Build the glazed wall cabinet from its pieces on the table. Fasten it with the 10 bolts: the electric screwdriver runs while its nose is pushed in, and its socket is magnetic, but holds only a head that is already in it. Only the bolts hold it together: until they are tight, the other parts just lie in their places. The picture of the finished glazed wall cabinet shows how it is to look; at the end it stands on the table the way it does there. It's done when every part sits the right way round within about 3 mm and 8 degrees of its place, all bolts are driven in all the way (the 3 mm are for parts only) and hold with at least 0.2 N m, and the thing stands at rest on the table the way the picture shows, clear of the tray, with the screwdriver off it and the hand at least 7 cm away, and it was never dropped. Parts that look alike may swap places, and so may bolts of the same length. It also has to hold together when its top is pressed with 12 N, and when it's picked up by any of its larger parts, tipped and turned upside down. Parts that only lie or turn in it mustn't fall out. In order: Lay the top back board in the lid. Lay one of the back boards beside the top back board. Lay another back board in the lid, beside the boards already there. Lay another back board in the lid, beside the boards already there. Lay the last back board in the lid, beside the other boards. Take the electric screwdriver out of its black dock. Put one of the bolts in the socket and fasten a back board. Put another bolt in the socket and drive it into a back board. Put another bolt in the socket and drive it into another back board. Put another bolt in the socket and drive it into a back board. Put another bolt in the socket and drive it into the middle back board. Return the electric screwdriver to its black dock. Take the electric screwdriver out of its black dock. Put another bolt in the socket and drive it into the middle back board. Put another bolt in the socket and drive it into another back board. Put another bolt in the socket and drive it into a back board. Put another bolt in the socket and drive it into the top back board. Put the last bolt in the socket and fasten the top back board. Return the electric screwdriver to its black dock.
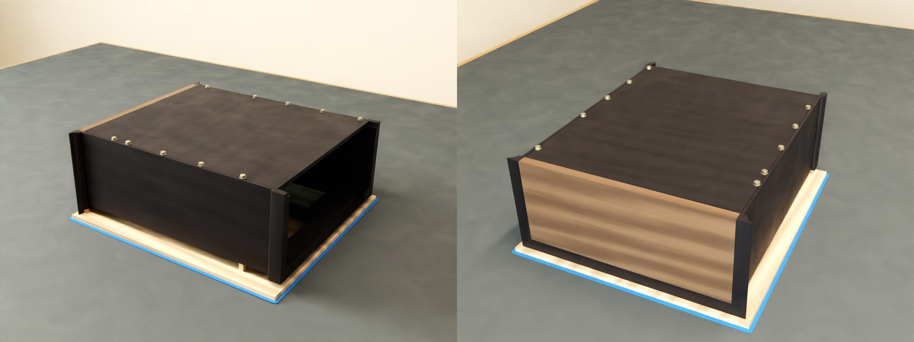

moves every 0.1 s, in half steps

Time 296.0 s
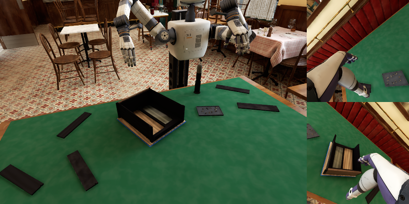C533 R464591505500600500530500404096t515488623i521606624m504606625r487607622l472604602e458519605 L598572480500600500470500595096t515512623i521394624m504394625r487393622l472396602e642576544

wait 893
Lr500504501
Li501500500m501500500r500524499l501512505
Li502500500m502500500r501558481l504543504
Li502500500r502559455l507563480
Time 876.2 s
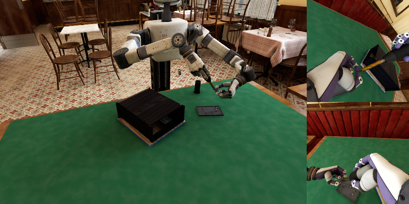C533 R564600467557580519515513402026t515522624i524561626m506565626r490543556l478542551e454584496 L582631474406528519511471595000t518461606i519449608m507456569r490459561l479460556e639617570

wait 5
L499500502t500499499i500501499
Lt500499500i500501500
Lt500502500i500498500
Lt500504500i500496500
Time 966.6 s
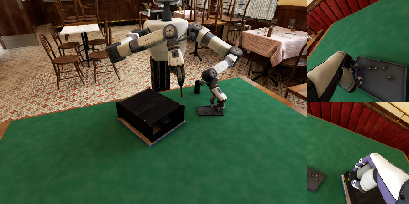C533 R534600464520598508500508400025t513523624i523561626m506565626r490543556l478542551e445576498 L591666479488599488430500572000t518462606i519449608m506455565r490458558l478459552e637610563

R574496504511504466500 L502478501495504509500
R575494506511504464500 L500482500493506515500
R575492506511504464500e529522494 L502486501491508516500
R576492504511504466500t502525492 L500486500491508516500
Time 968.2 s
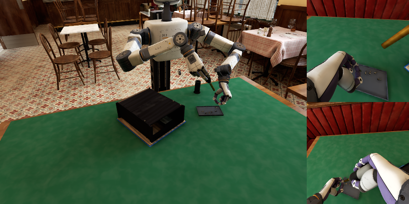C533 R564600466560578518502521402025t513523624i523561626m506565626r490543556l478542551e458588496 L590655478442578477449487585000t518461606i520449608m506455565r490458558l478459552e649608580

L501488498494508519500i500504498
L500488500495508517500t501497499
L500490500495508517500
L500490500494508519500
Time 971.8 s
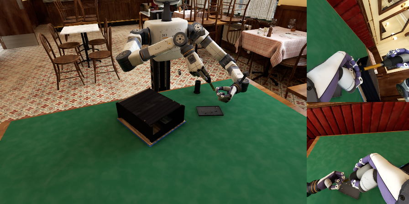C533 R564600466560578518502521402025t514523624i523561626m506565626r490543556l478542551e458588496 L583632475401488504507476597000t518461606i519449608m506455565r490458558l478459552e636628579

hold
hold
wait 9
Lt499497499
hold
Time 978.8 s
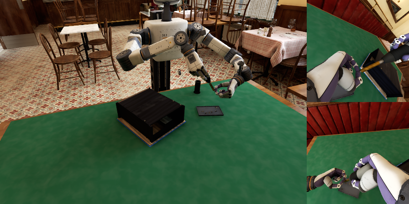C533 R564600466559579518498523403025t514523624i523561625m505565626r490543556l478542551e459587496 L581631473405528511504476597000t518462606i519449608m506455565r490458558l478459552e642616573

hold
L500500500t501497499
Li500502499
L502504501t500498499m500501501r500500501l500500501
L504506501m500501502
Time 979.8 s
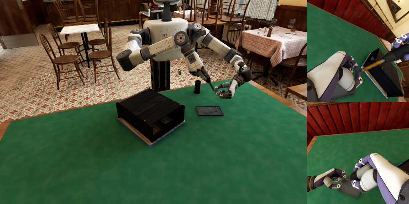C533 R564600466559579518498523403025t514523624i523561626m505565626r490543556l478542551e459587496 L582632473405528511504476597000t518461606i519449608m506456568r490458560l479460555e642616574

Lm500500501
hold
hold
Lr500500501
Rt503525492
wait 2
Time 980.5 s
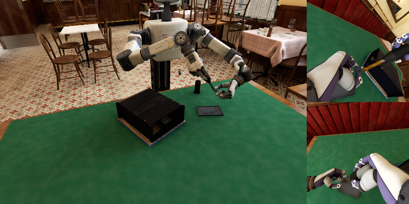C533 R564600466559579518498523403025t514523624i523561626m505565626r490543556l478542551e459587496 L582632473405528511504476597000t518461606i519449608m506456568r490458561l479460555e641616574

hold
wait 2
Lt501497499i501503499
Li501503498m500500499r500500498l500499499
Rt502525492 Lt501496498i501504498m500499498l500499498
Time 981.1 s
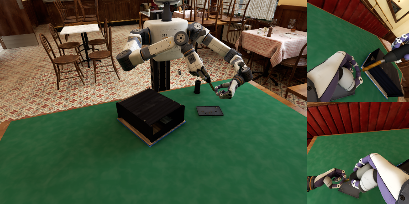C533 R564600466559579518498523403025t514523624i523561626m505565626r490543556l478542551e459587496 L582632473405528511504476597000t518461606i520449608m506456568r490458560l479460555e641616574

Lt500496498m500500497r500499497
Lm500499498
Lm500500498l500500499
Lr500500499
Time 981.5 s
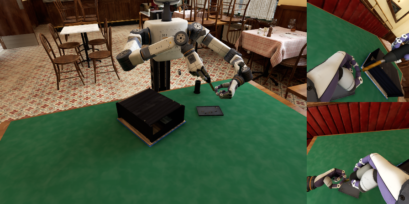C533 R564600466559579518498523403025t514523624i523561626m505565626r490543556l478542551e459587496 L582632473405528511504476597000t518461606i520449608m506456565r490458558l478459553e641616574

Lm500500499
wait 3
Ri499491497 L499500502500498506500
R499498502501498498500 L501502502501496517500e497514510
L503502505502494528500
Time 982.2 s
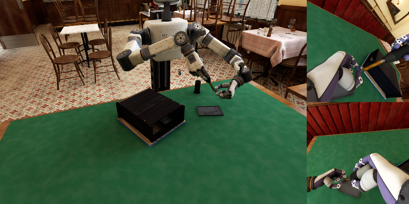C533 R564600467560578518499523403025t514523624i524561625m505565626r490543556l478542551e459587496 L582632473403523510504476597000t518461606i520449608m506456564r490458558l478459552e641618574

R500498500499498498500 L505502504502494534500
R500496500499498498500 L505504506502494534500
R500496500499498498500 L503504505502492534500
R499496502499498498500m501484493 L503504505501494532500
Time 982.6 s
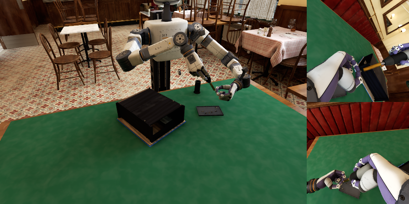C533 R564600467561577518501523403025t514523624i524561625m505565626r490543556l478542551e458588496 L583632474400501506505476597000t518461606i520449608m506456564r490458558l478459552e638625578

R499496502 L503504505503494526500
R500496500498498499500 L501502502501496517500
L499500502
Rm498485494 L500500500499500504500
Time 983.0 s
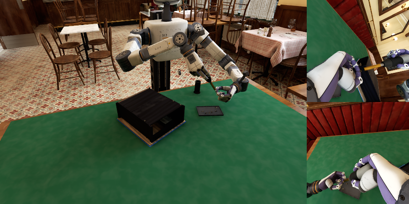C533 R565600467561577518502522402025t514523624i524561625m508565626r490543556l478542551e458588496 L583632474401488503506476597000t518461606i520449608m506456564r490458558l478459552e635630579

hold
hold
Rm499484493 L499498502
Rt503525492
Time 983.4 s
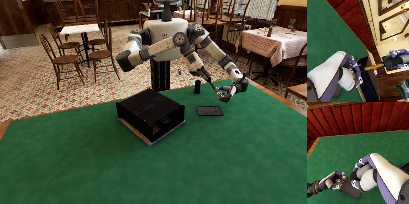C533 R565600467561577518502522402025t514523624i524561625m506565626r490543556l478542551e458588496 L583632475401487503506476597000t518461606i520449608m506456564r490458558l478459552e635630579

hold
hold
hold
hold
hold
hold
hold
L500500500
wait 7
Rt504525492
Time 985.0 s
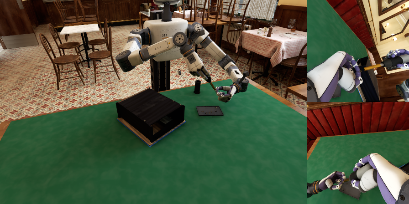C533 R565600467561577518502522402025t514523624i524561625m506565626r490543556l478542551e458588496 L583632475401487503506476597000t518461606i520449608m506456564r490458558l478459552e635630579

hold
hold
Ri498491497
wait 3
Rt502525492
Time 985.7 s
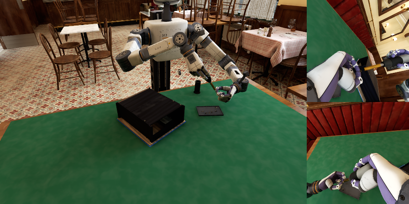C533 R565600467561577518502522402025t515523624i524561625m506565626r490543556l478542551e458588496 L583632475401487503506476597000t518461606i520449608m506456564r490458558l478459552e635630579

hold
hold
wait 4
R499498502504504501500 L498498499498498499500
R498498499510512503500 L497496497496494501500
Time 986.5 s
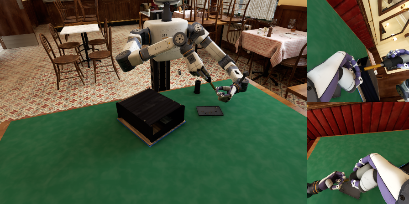C533 R564600467561577518501522403025t515523624i524561625m506565626r490543556l478542551e458588496 L583632474401487503506476597000t518461606i520449608m506456564r490458558l478459552e635630580

R500498500513518504500 L495494496493490504500
R500498500513520504500 L495494496493488504500
R500498500511518504500 L495494496493490504500
L497496497
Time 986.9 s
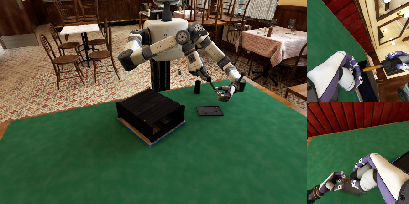C533 R564600466561577517488531406025t515523624i524561625m506565626r490543556l478542551e462587495 L582631473401485496499481598000t518461606i520449608m506456564r490458558l478459552e633633582

L496496499
R498500501 L496496499
L496496499
L496496499t501496498
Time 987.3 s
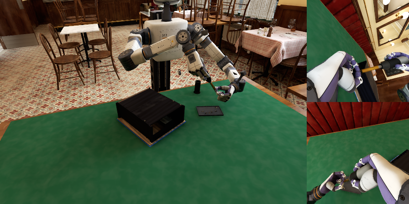C533 R564600467561577517487531406025t515523624i524561625m506565626r490543556l478542551e462587495 L581630473401484496499482598000t518461606i520449608m506456564r490458558l478459552e633633581

L496498501
R500498500
L498498501501500498500
L500500500500502494500
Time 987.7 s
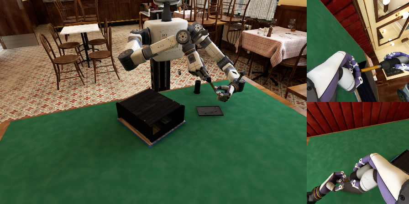C533 R564600466561577517487531406025t515524624i524561625m506565626r490543556l478542551e462587495 L581630473401485496499482598000t518461606i520449608m506456564r490458558l478459552e633633581

L500498500500502487500
L502498501500504479500e525468493
L502496501501506471500
L502496501500508466500
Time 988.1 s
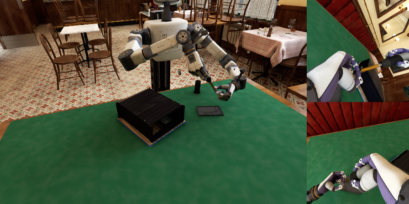C533 R564600466561577517487531406025t515524624i524561625m506565626r490543556l478542551e462586495 L581630473400498499499482598000t518461606i520449608m506456564r490458558l478459552e637627580

L502496501500508466500
L502496501500506466500
L502494499500506466500
L502494499500506466500
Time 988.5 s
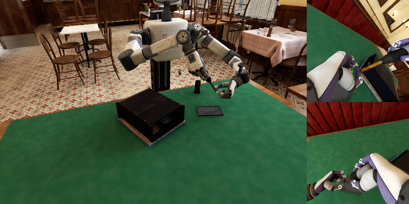C533 R564600466561577517487531406025t515524624i524561625m506565626r490543556l478542551e462587495 L581630473402521503500482598000t518461606i520449608m506456564r490458558l478459552e642619577

R500498500504506501500 L502494501499502470500
R500498500513520504500 L502494501496494474500
R499498502511516504500 L500494500495496484500
R499498502496494499500e492496500 L500496500501504496500
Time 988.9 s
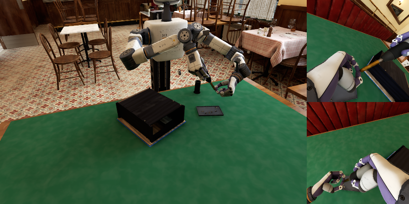C533 R564600466561577516479536409025t515524624i524561625m506565626r490543556l478542551e464585495 L582630473407537502496484599000t518461606i520449608m506456564r490458558l478459552e645613577

R499500502483474495500 L498500499509512505500e491498481
R498498501477466493500 L496500499512516510500
L498498499508510509500
R499498502500500500500 L500500500499500504500
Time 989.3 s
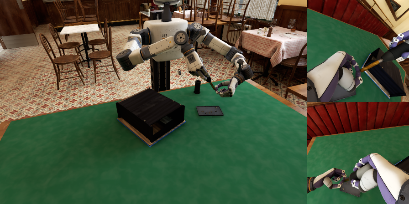C533 R564599466561577518496526403025t515523624i524561625m506565626r490543556l478542551e459587496 L582630473406533512505479598000t518461606i520449608m506456564r490458558l478459552e643613573

R504498501508512502500 L502498501496492501500
R504498501508510502500
hold
hold
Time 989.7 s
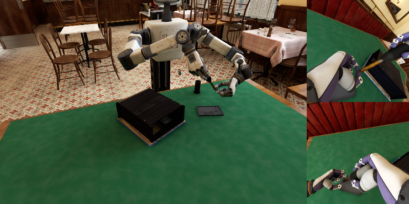C533 R565599467561577518490529405025t515524624i524561625m506565626r490543556l478542551e461586495 L582630473406533508501481598000t518461606i520449608m506456564r490458558l478459552e644614575

hold
hold
hold
hold
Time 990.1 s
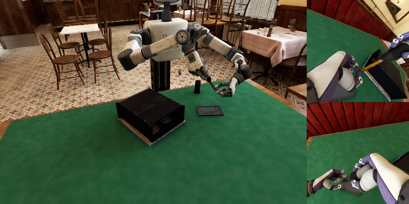C533 R564599466561577518490529405025t515524624i524561625m506565626r490543556l478542551e461586495 L582630473406533508501481598000t518461606i520449608m506456564r490458558l478459552e644614575

R499500502
L500500500i500503498
L502500501t501497498m500500501
L504504501i500502499r500500501l501500501
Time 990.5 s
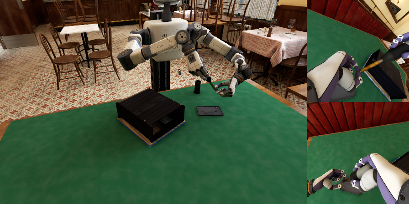C533 R564600467561577517490529405025t515524624i524561625m506565626r490543556l478542551e461586495 L582630473406533508501481598000t518461606i519449608m506456565r490458558l478459552e644614575

L503506503t501497499m500500502
L503508503m500500502r500501502l501500502
Lm500500502
Lt500498499
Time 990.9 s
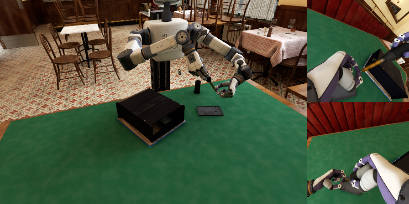C533 R564600467561577518490529405025t515524624i524561625m506565626r490543556l478542551e461586495 L583631473406533508501481598000t518461606i519449608m507456567r490459560l479459554e644614575

Lm500500502r500500501
Ll500501501
hold
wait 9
L502500501
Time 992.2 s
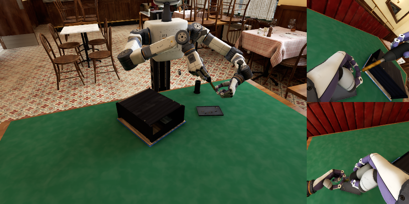C533 R564600467561577518490530405025t515524624i524561625m506565626r490543556l478542551e461586495 L583631473406533508501481598000t518461606i519449608m507456568r490459561l479460555e644614575

L504504501
L506508502
L508512502
L508510502
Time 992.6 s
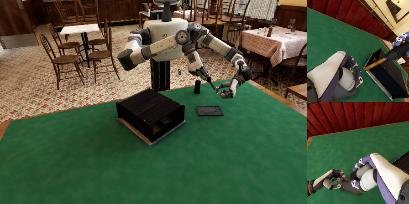C533 R564600467561577518490530405025t515524624i524561625m506565626r490543556l478542551e461586495 L584633474406533508501481598000t518461606i519449608m507456568r490459561l479460555e644615576

L504508501
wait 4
L499498502
hold
hold
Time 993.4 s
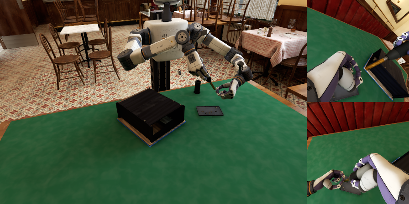C533 R564600467561577518490530405025t515524624i524561625m506565626r490543556l478542551e461586495 L584633474406533508501481598000t518461606i519449608m507456568r490459561l479460555e643615576

L500500500
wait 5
Lt500497498i501503498
Lt500496498m500500499r500500499l500499499
Li501504498m500500498r500499498l500499498
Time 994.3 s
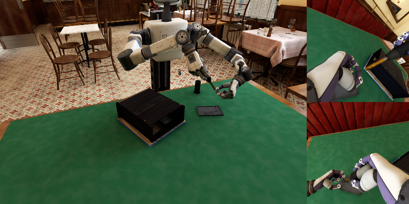C533 R564600467561577518490530405025t515524624i524561625m506565626r490543556l478542551e461586495 L584633474406533508501481598000t518461606i520449608m507456568r490459561l479460555e643615576

Lm500500497
Lr500499498l500499498
Li500504497m500500498
hold
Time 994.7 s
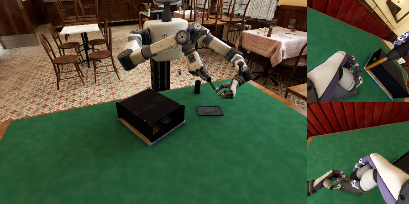C533 R564600467561577518490530405025t515524624i524561625m506565626r490543556l478542551e461586495 L584633474406533508501481598000t518461606i520449608m507456565r490458558l478459553e643615576

Lr500500499
hold
hold
hold
hold
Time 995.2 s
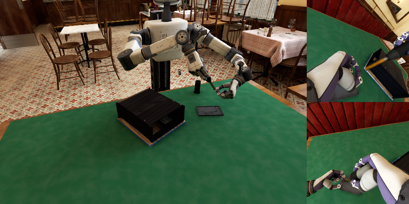C533 R564600467561577518490530405025t515524624i524561625m506565626r490543556l478542551e461586495 L584633474406533508501481598000t518461606i520449608m507456565r490458557l478459552e643615576

R500498500498498499500i498492497 L499500502501500511500
R500498500494494498500 L499500502503498524500
R498498499492492498500 L499500504505496533500
R498498501492490498500 L499498504505496537500
